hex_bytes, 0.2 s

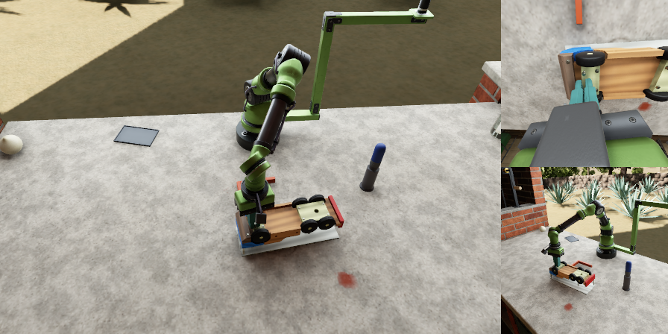R 15 821 591, 0 100 0, 94 0 34, 6. Camera 1685, 0 71 70, 100 -1 0

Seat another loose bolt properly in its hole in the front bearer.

800800800800800800FFF
